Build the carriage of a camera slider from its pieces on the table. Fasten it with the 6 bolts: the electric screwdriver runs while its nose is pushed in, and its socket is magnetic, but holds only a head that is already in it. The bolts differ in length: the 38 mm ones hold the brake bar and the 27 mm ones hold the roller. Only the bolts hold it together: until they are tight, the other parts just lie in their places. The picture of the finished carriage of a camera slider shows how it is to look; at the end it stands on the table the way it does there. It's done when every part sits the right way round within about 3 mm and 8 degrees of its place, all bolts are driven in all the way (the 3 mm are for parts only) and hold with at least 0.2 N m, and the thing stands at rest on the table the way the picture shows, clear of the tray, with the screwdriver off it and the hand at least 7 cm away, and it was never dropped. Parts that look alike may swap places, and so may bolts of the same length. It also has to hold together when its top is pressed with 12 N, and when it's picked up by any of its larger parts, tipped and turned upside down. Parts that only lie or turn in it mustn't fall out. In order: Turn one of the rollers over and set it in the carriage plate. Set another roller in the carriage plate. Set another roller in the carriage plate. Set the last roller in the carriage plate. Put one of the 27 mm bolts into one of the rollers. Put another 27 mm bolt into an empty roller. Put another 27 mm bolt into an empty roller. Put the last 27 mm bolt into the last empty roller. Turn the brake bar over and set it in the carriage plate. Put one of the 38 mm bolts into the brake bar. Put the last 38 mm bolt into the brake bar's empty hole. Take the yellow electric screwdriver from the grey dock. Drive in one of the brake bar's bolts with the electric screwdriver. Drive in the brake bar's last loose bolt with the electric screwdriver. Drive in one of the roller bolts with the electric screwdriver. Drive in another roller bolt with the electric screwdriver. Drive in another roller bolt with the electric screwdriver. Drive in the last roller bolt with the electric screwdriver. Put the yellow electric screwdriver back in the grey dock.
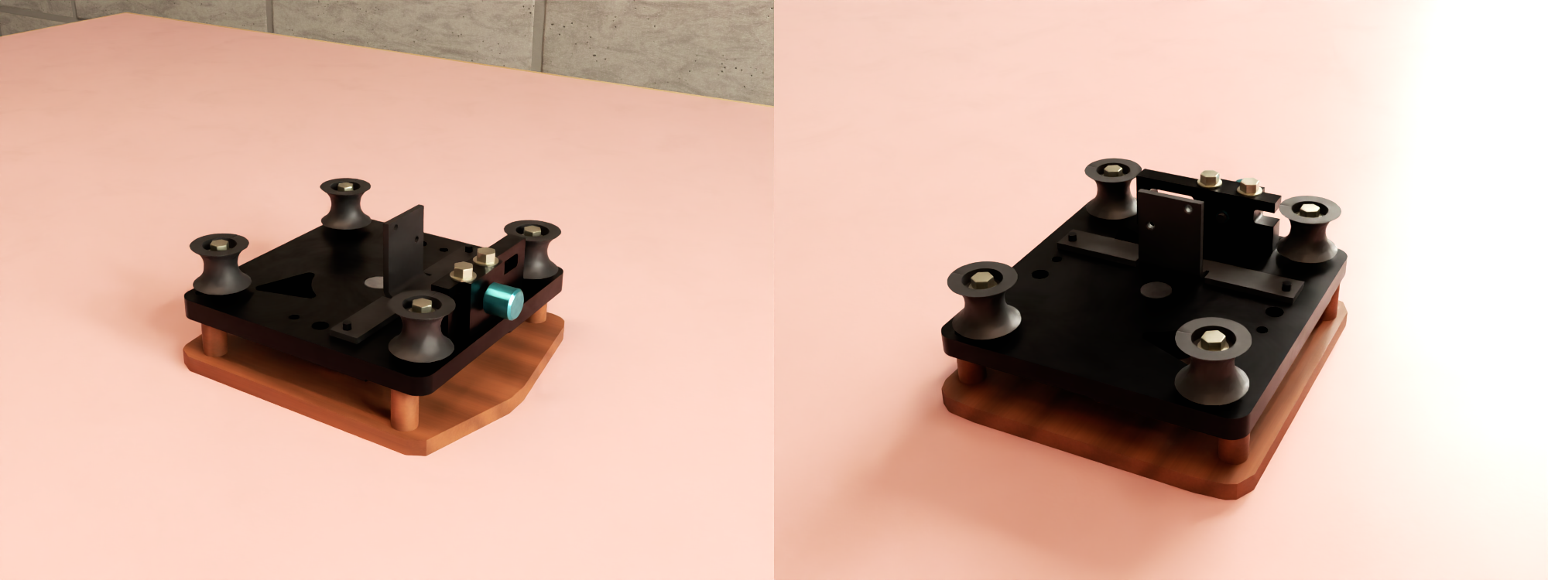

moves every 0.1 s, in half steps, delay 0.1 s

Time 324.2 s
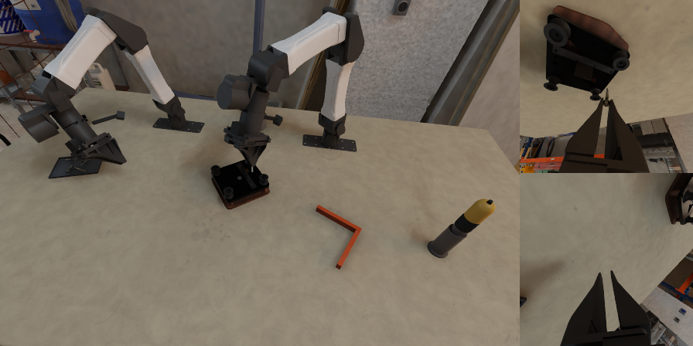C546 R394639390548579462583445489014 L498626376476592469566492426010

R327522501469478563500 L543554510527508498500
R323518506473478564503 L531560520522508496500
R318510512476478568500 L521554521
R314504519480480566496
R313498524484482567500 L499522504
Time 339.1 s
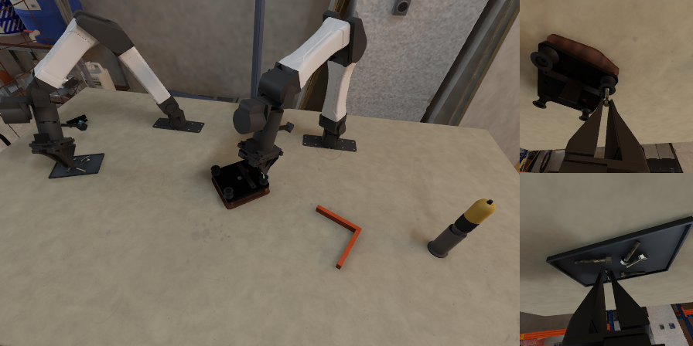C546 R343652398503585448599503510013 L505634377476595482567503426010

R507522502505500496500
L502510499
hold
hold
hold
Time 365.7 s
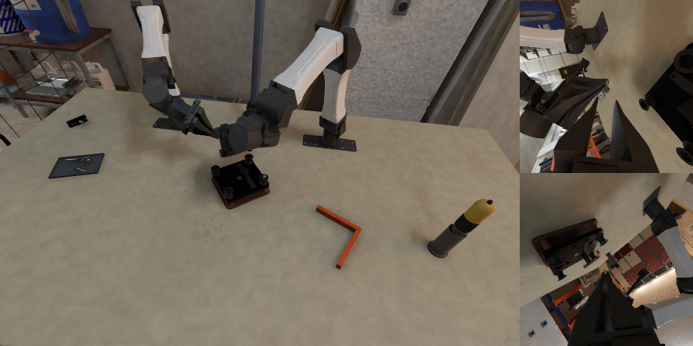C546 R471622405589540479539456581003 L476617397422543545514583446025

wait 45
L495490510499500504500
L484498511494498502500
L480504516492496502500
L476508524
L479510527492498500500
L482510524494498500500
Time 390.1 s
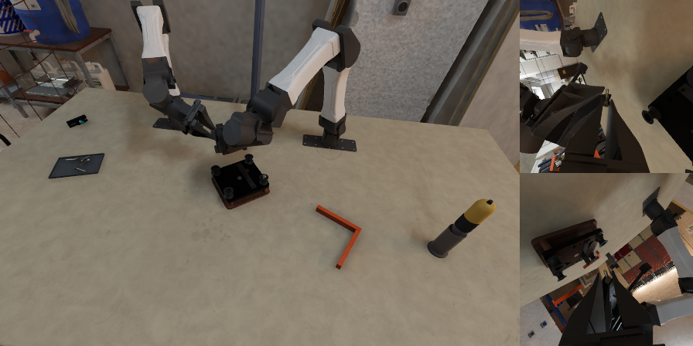C546 R471622405589540479539456581015 L472621402422544545515582445010

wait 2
R496498514499496498500 L504492493493498498500
R476508530502494501500 L517490478486496494500
R451510533502498506500 L523494472479496485500
R422506519501510510500 L525500478468496478500
R403506495505524515500 L525504484460498470500
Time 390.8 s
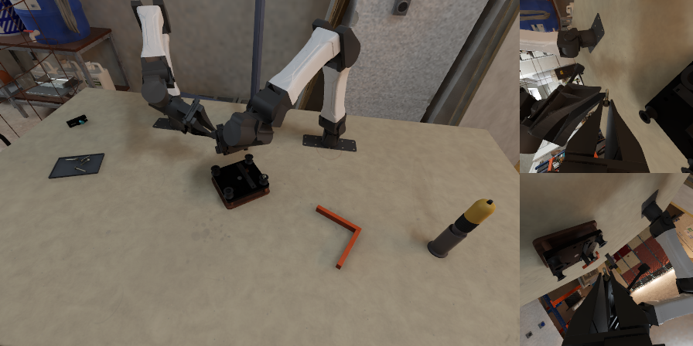C546 R469622406589540479539457581012 L474621401423547543518581444010

R398514472514534519500 L526512495454498464500
R398518453519540523500 L532518503451500460500
R398518436524544526500 L535516506448502457500
R391524426525550528500 L542512500446502458500
R378528426528552531500 L548508492446502458500
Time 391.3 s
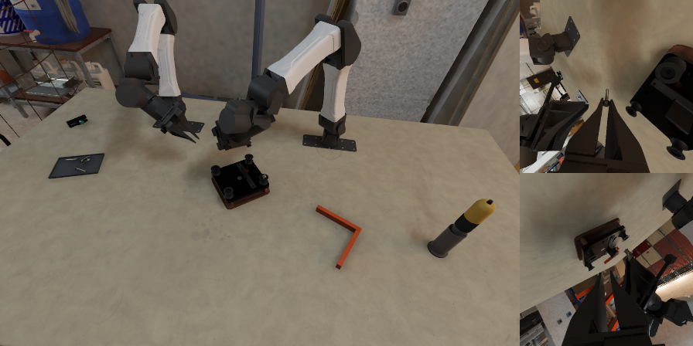C546 R453624400580550465557456569012 L477625402434567532531564429010

R369530430530554531500 L552502487444502458500
R364528436531554533500 L556496486444504458500
R360528441531554533500 L559492482444504458500
R359528452532554532500 L561486480442506459500
R356530463534554530500 L558478477443506463500
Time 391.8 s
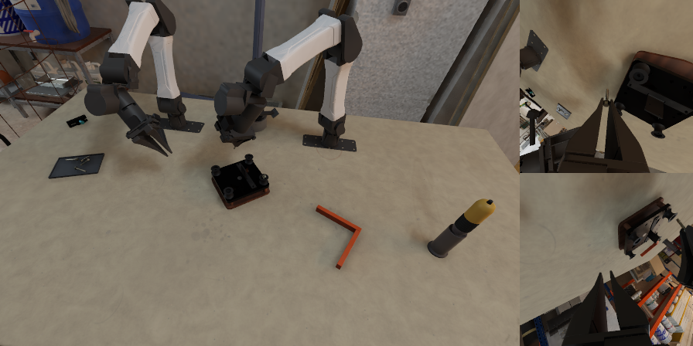C546 R433628388560565453580458544012 L483628402451586515540537416010

R353532475536554529500 L546470472443506471500
R349530484535552527500 L538474474450508477500
R348530495537552527500 L532494480459508481500
R347528504539552526503 L528512488468506484500
R345526512539550526500 L528526496480504487500
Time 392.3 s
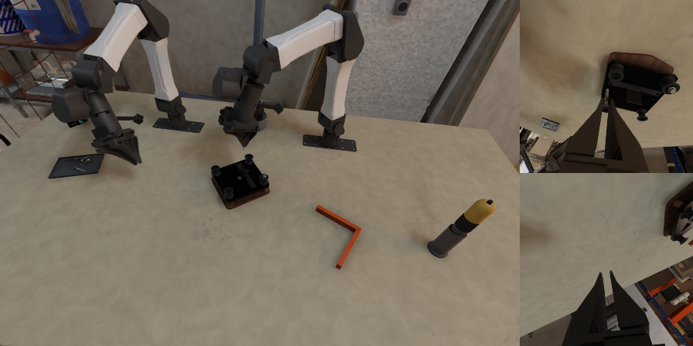C546 R410632383537579451593466514012 L489627400465594494540509409010

R344526521540550524497 L527534500488504489500
R343526532540550524500 L521526500
R344526544542550521500
R343524555544550521500
R346522566546550520500
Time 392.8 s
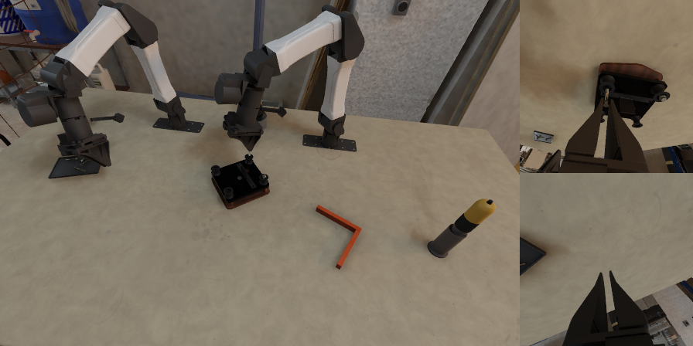C546 R386636384515590459596477484011 L493632400472595491539503408010

R349520574545548518500
R352522579544548516500
R357524582540546515500
R368530576534542515500 L502496499
R388538564527534513500
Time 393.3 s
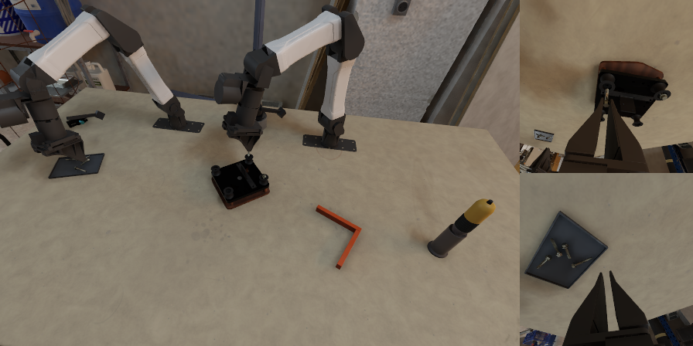C546 R361639394497597476590492456011 L493632400471595490539502408010

R418548553523526508500
R455556545520518503500
R481554533516510497500
R491542519
hold
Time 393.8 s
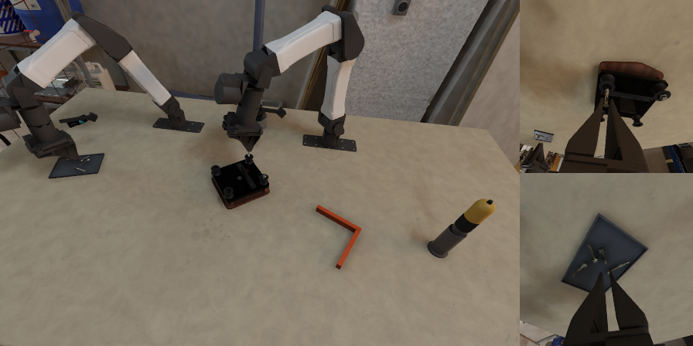C546 R350646402492599488584500445011 L493632400471595490539502408010

hold
hold
hold
hold
hold
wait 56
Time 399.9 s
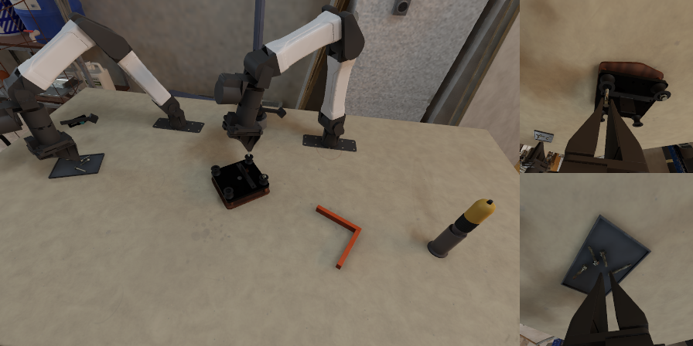C546 R350647402493599489584500445011 L493632400471595490539502408010

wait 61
R499522504 L499498498497500503500
R499534498502500501500 L500508500500496500500
R502542493502498501500 L500514500500494500500
R505550494
R505550496504498499500 L500516500
R506548498
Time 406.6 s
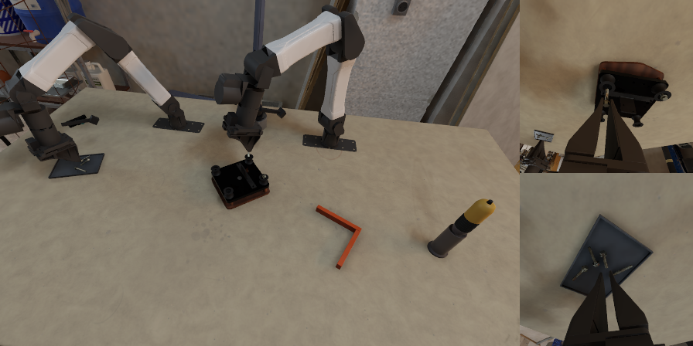C546 R351649402492599488584500446011 L493632400471595490540503408010

R506542498504498499500 L500512500
R504536501 L500514500500496500500
R505532503 L502516499
L502516499
L502516499
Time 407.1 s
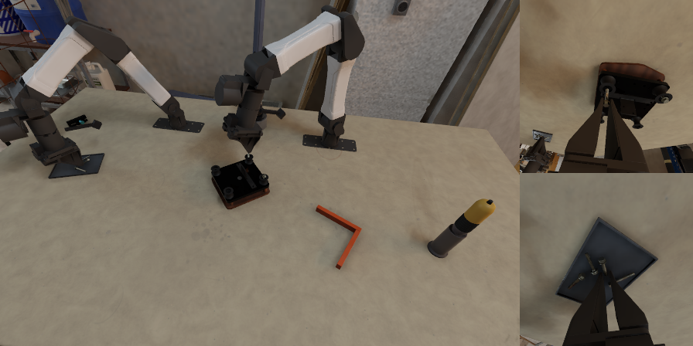C546 R351653402493599488584500446011 L493633400471595490541503409010

R505522503 L502518499
hold
hold
L502512499
hold
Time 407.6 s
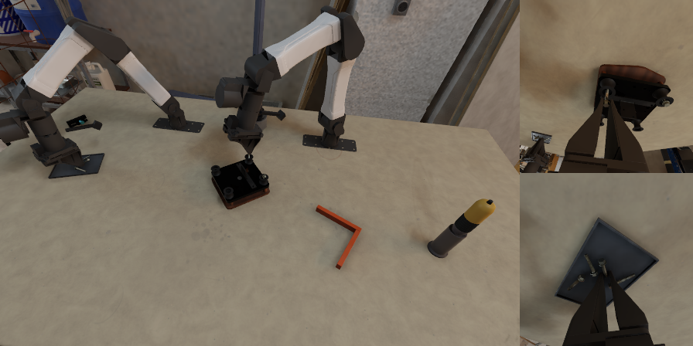C546 R351653402493599488584500446011 L493635400471595490541503409010

hold
hold
hold
hold
hold
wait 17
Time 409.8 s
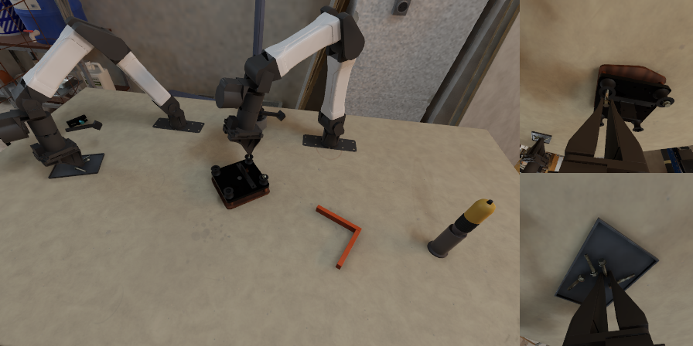C546 R351653402492599488584500446011 L493635400471595490541503409010

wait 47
R505520503506500498496
hold
hold
hold
R503520503506500498495
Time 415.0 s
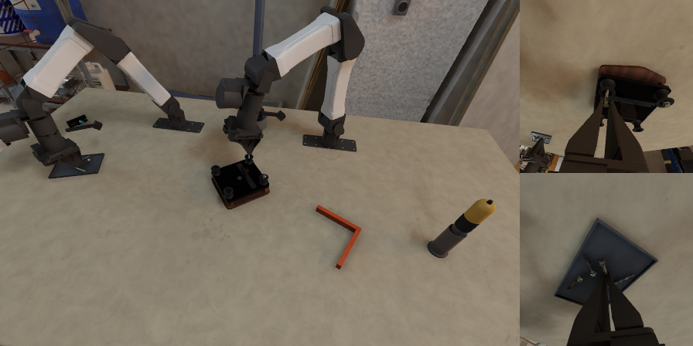C546 R351653402493599488584500446004 L493635400471595490541503409010

hold
hold
hold
hold
hold
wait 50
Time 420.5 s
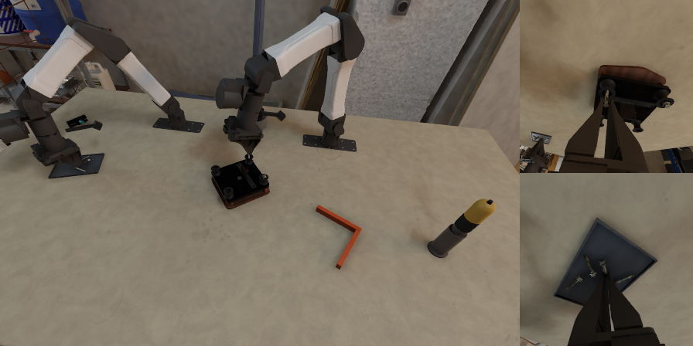C546 R351653402493599489584500446003 L493635400471595490541503409010

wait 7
R505492503501502498500 L502512499
R510454499499506496500 L501518498501498498500
R523424487492510494500 L501524498503498495500
R540402467485516492500 L501526498
R566400447478520488500 L499528498504496493500
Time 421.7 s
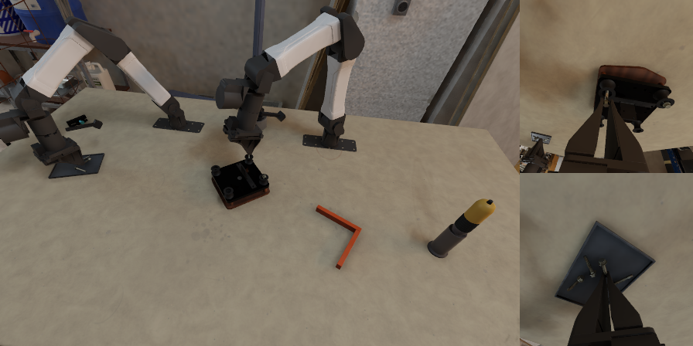C546 R352652402494599490583499445003 L493635400471595490541503409010

R600416435473522481500 L500530500
R631436428473524472500 L500528500
R652456428475526466500
R663470437479528458500 L499520498
R670476448483530455500 L502520499501498498515
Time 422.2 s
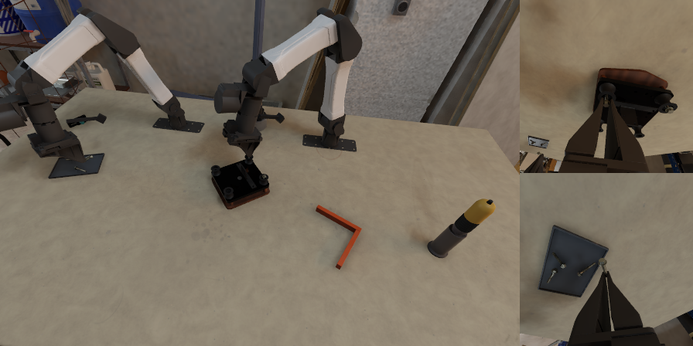C546 R366640392500597477578486439003 L493638400473596491542503409010

R669472450486530452500 L504520499501498498507
R665466451486532452500
R666460455488532451500 L511518503502498493500
R670458462491532448500 L518516505503500489500
R675456471495530447500 L511492503500498492500
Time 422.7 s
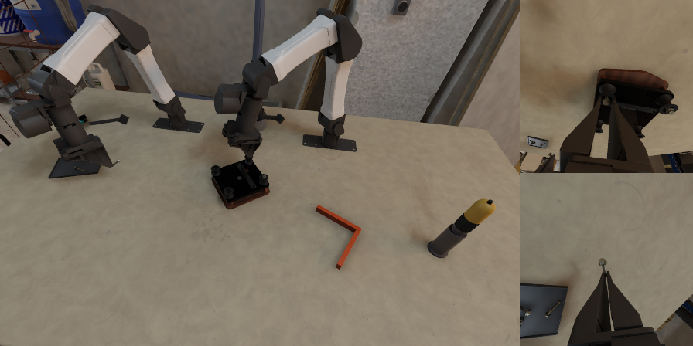C546 R392638385519594472564466431003 L493638400473596491542503409017

R676454481498530444500 L499458496494492500500
R673452493504530443500 L483436491490482507500
R672448503508528441500 L459420483482468518504
R669446515514528442500 L447424484481456527500
R665446522518524441500 L447444491479448529500
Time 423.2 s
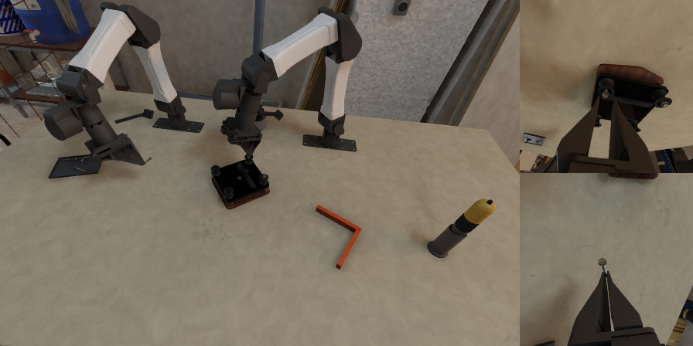C546 R419633384540587470545454423003 L492634399473595487546501411021

R657446531521522444500 L450460494482442530500
R646448536524518447500 L446466493482440532500
R626454540524516453500 L443468492484438536500
R605460538522512460500 L443470492486438537500
R581468533518508468500 L446468493487438539500
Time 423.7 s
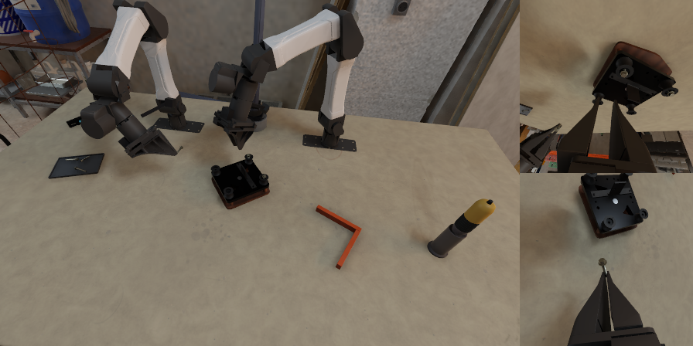C546 R443627390559578477527454415003 L484628399466590472567502426021

R560474526514506475500 L446464493488440543500
R541480517 L444458496488440545500
L444454496491442548504
L444450496492442550500
L446448495494444552500
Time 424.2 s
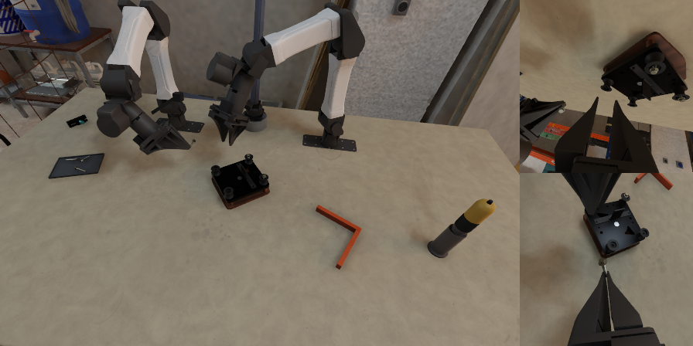C546 R450624394566573481520459411003 L476625399460581458583513446025

L448446494495446554500
L451444496497448555500
L451440496497448555500
L451438496500450556500
L451438498500454556500
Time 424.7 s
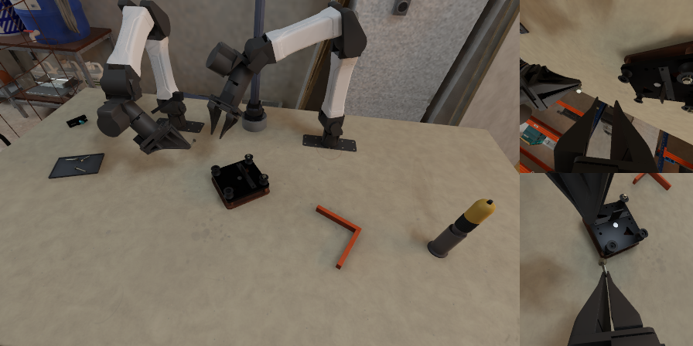C546 R451624394566573481519459411003 L468618400454571446589533468025

L452440500502460556500
R510492505 L454462499502466548500
L455494497503474537500
L459516489503480524500
L469532480504484513500
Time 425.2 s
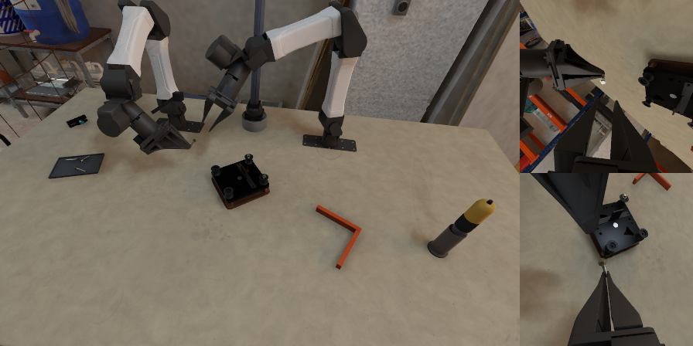C546 R451624394566573481519459411003 L461613400449560438583553483025

L475538478
L484538482
hold
hold
hold
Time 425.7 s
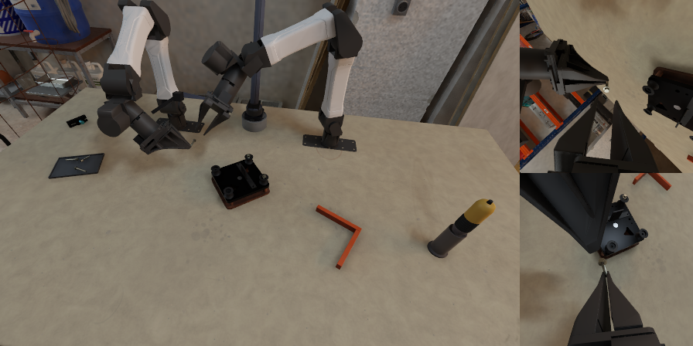C546 R451624394566573481519459411003 L458616399450559437582556488025

hold
hold
hold
hold
hold
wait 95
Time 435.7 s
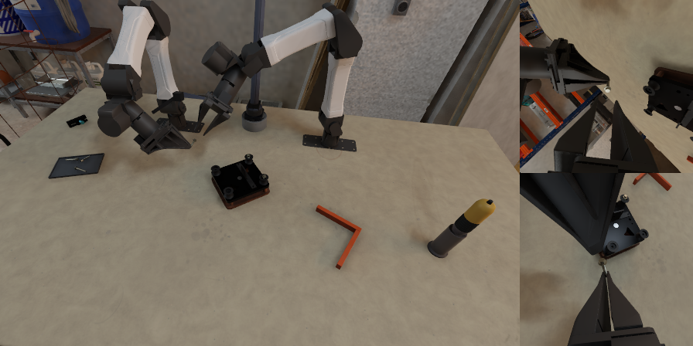C546 R451624394566573481519459411003 L458616398450559437581557488025

hold
hold
hold
hold
hold
hold
hold
hold
hold
hold
hold
R507492502496500495500
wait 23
L497518488499496498500
L492526479495496497500
L486534473493496498500
L481542470
L477540471495498497500
L474530474496500499500
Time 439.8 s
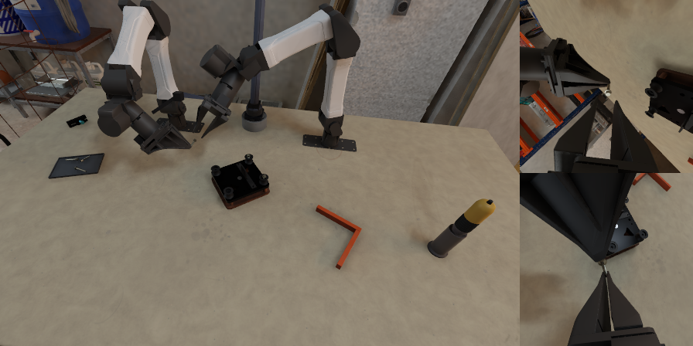C546 R451624394566572481519459411003 L456618397450558436581557488025

L475520480
L478510483
L482502489499502502500
hold
hold
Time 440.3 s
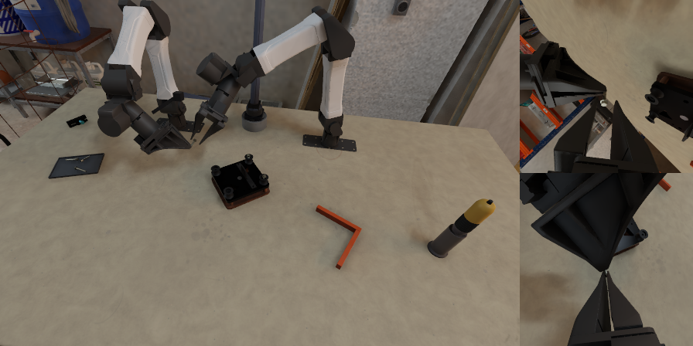C546 R451624394566572481519459411003 L454622395451559435582555488025

hold
hold
L486494494
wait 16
R507492504
hold
hold
L488496493499500504475
hold
hold
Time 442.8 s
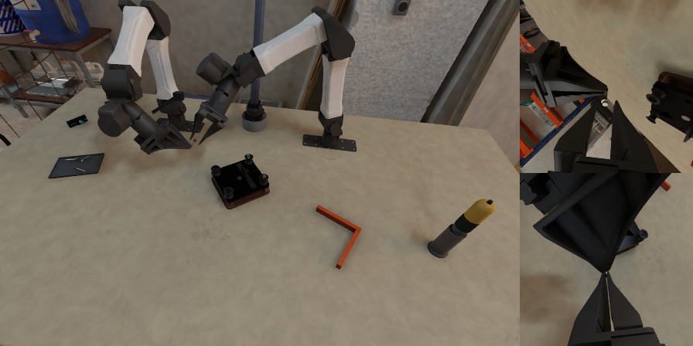C546 R451624394566572481519459411003 L454621394451558435582556488017

L490498495499500502500
hold
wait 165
R506492507499498496515
R506492507499498496507
hold
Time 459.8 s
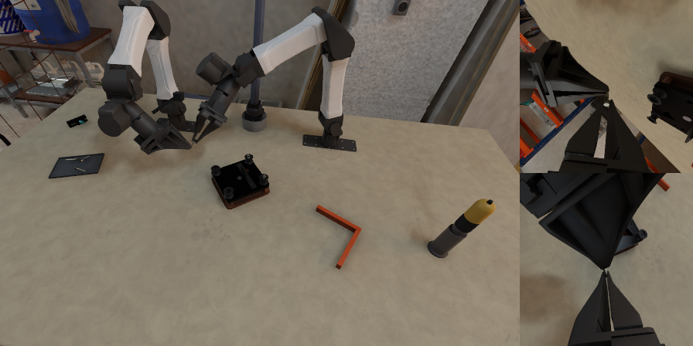C546 R451624394566572480518459411005 L454621394450558435582556487010

hold
hold
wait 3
R501494504 L493494498498502501500
R482500501496494499500 L509484508498508492500
R457506494491490505500 L524480512497516482500
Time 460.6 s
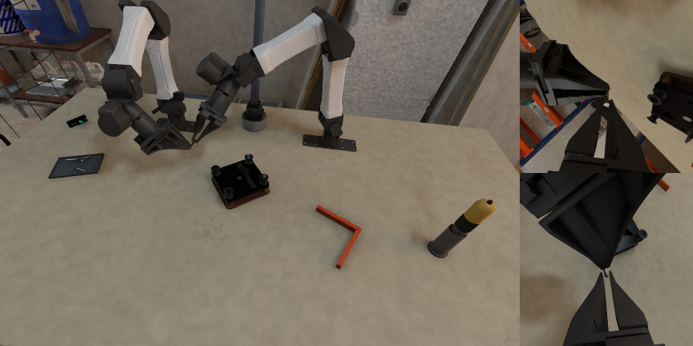C546 R451624394566572480518459411010 L454621394450558435582556487010

R428516484483488513500 L530496502497522470500
R400522471473488522500 L534508488500528458500
R386528467463486530500 L531510472500532452500
R381534471457484538500 L531514456502534449500
R379540479457482544500 L530524452503538445500
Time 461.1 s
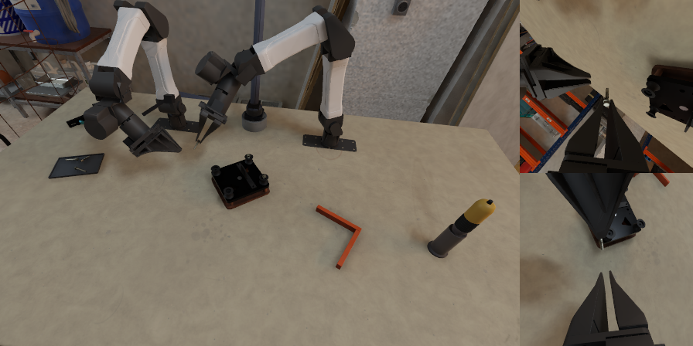C546 R441626391563574476522453415010 L457621394452563439587546480010

R380546483456480548500 L534538454506542442500
R377546486458478554500 L543542460508546441500
R374546489460478556500 L547538461510548443500
R367546495463478559500 L551532460513548444500
R363544501466478560500 L551526460514550448500
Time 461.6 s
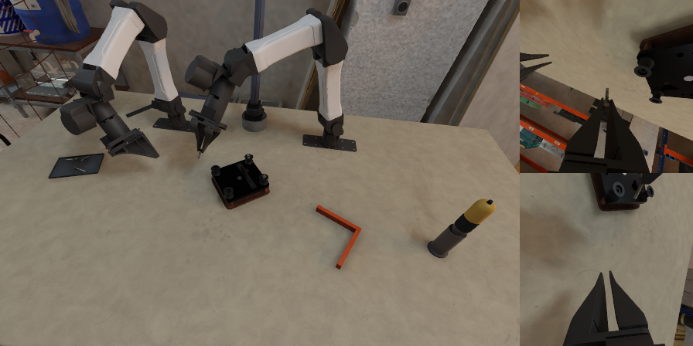C546 R424631389549579464538443427010 L460623384460574446591524466010

R358542506469478563500 L553524461516552449500
R353538512471478565500 L558524462519554453500
R351536519476476568500 L561524461522556454500
R349532526481476568500 L565524460523556458500
R346528531483476570500 L566522462524556462500
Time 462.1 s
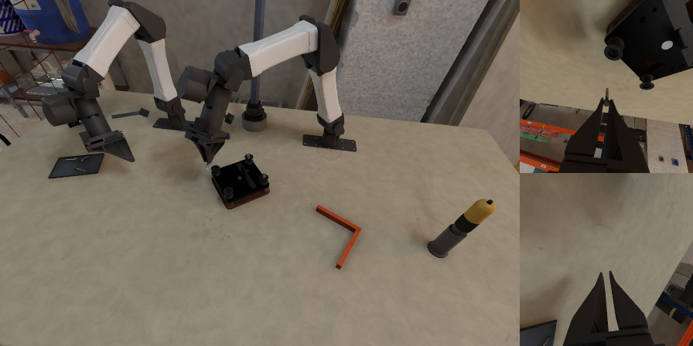C546 R403636390529584453559446440010 L467624376467585458584507447010

R346524537487478570504 L563520460523556466500
R344516544492478571500 L553516455522552475500
R342510551496478572497 L542516450518546482500
R345502560501478573500 L535534456517538487500
R346498566504480572500 L533548469516530489500
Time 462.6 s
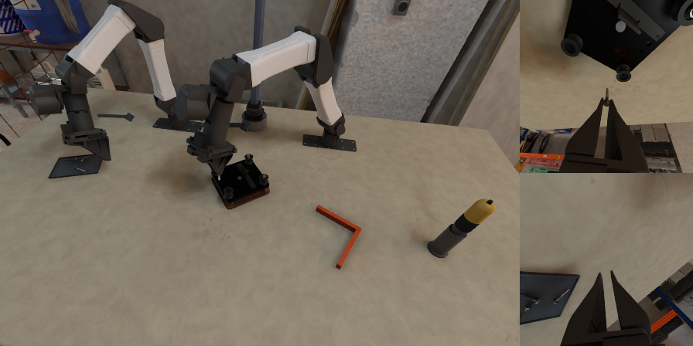C546 R380640395506586449579465449011 L475626366472592473570500429010

R351496569508482569500 L530544489512522490500
R362500568510486562500 L524530503507516496500
R383518564512490549500 L515518510
R408536556515492535500
R440548545513494521500
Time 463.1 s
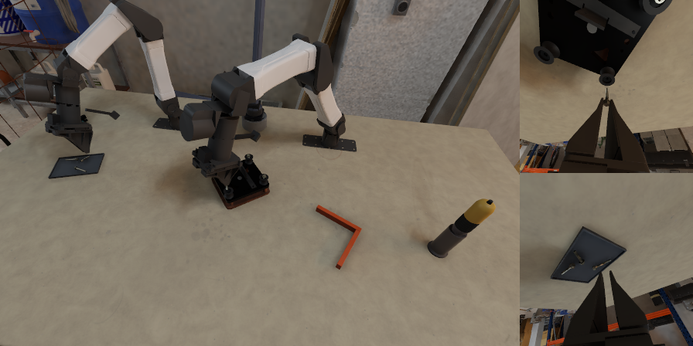C546 R358640405482585451589492454011 L480631363474595481562501422010

R468554532512496511500
hold
R494536514507498502500
L498484499497502505500
hold
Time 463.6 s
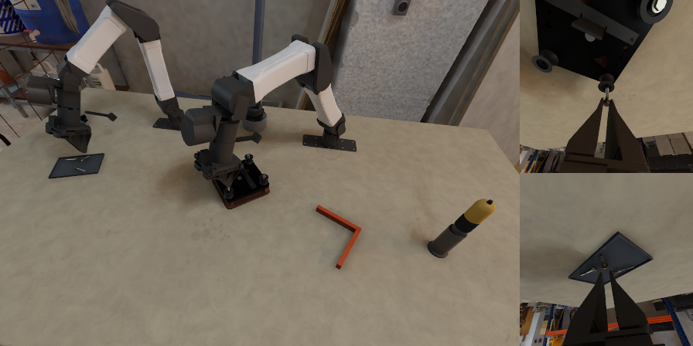C546 R352645410477586455590501456011 L480632363475595482561502421010

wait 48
R496514507
hold
hold
hold
hold
hold
hold
hold
hold
hold
hold
hold
hold
hold
hold
hold
hold
hold
hold
hold
hold
hold
hold
hold
hold
hold
hold
hold
hold
hold
hold
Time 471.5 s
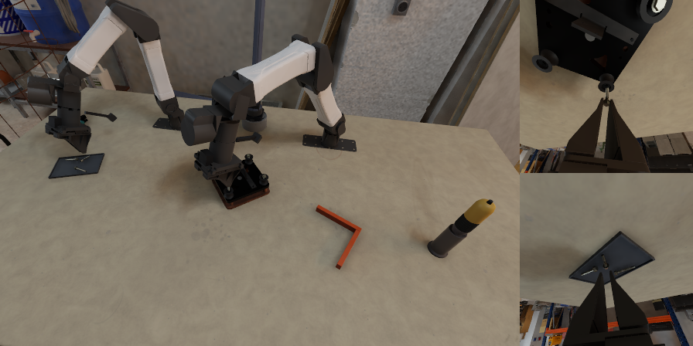C546 R351646410476586454590502457011 L480632363475595482561502421010

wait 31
R495518504502500499500 L498492501499498504500
R496526499498500501500 L496502501501494502500
R498536499498498499500 L496510501501490502500
R499544498 L496512501
R502548501 L498514501
R502544501 L498514501
R502538499499498498500 L498510499
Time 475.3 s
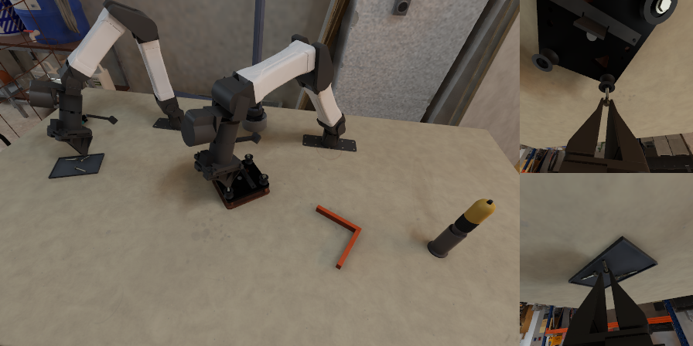C546 R351649410476586454590502457011 L480633364475595482563502422010

R502532499 L497508497
R502526499 L499508496
R502522501 L499510496
L501512498500498500500
L502512499
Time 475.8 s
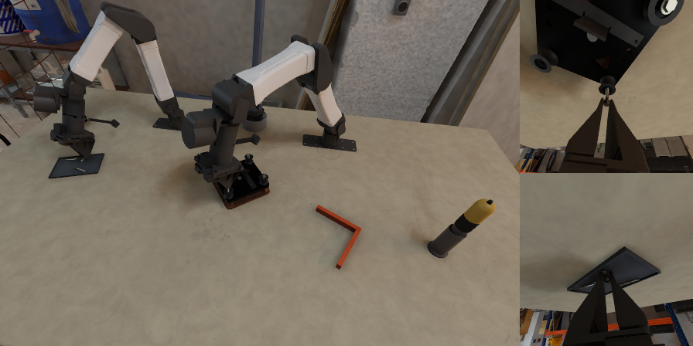C546 R351652410476586454590502457011 L480634363475595482564502423010

hold
L502510499
hold
L499504498500498500500
L499504498
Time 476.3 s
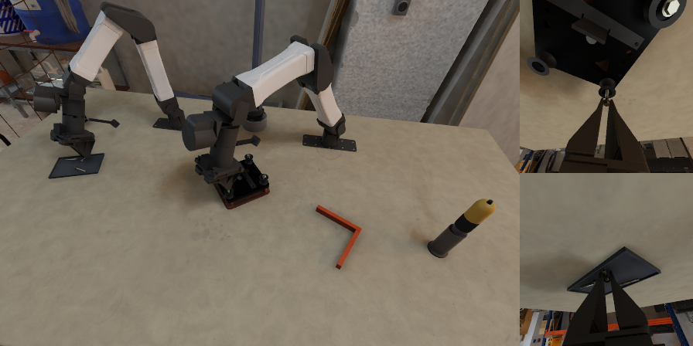C546 R351652410476586454590502457011 L480636364475595482564502423010

hold
hold
hold
hold
hold
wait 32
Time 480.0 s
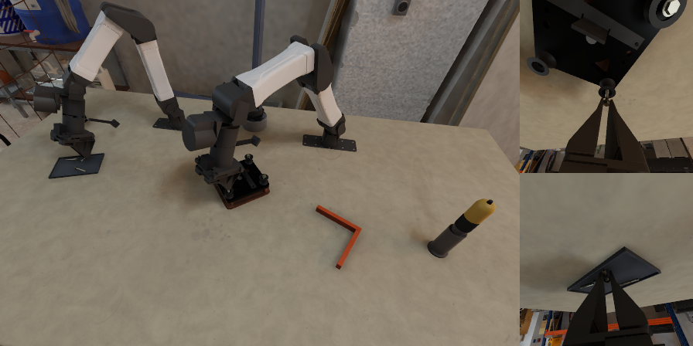C546 R351652410476586454590502457011 L480636364475595482564502423010

hold
hold
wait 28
R502518501499500498496
hold
hold
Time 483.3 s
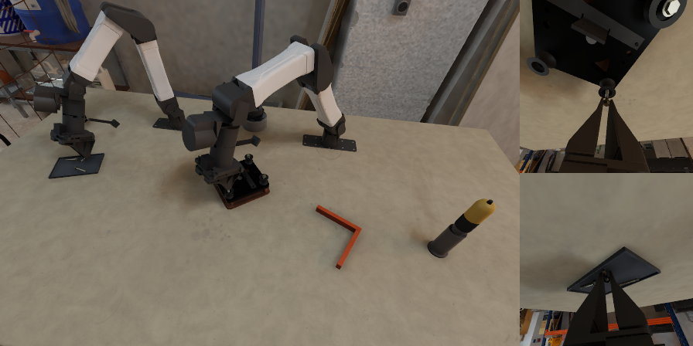C546 R351652410476585454590502457005 L480636364475595482564502423010

hold
R503518503501500498495
hold
hold
hold
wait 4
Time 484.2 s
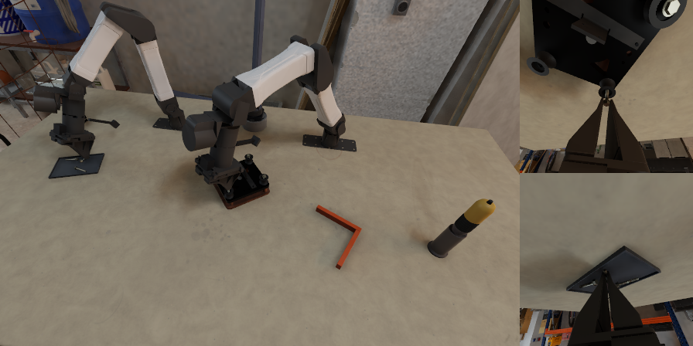C546 R351652410476585453590502457003 L480636364475595482564502423010

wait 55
R503512503 L499502498
R506484498499500498500 L499496498499498502500
R507452488496498499500 L498492499497498503500
R511420466488496503500 L498492499497496505500
R518396441481490508500 L498496499
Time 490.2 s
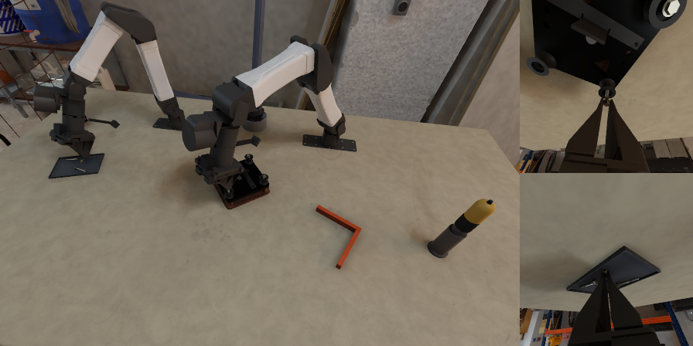C546 R351652409476585453590502457003 L480636363475595482564502423010

R541396413474482510500 L499498498
R574418391469474507500 L499500498
R605448383469466501500 L498498499497496505500
R622468385472464496500
R633478392471462494500 L498494499
